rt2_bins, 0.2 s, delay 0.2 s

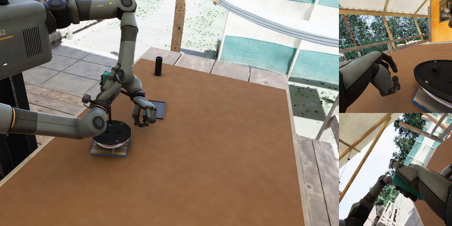R 434 94 1031, -82 48 33, 54 83 16, 0, tips 71 93 78, 24 39 90, 6 27 76, -12 26 70. L 584 145 816, 32 -56 -76, -90 8 -44, 1, tips 17 -34 107, 25 -59 109, 6 -44 75, -13 -40 67. Base. Camera 1050 -610 1478, -36 76 -55, 87 48 10

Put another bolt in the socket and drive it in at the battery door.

0 128 128 128 128 128 128 255 128 128 128 128 128 128 128 128 128 128 128 128 128 128 128 128 128 128 252 128 128 128 128 128 128 128 128 128 128 128 128 128 128 128
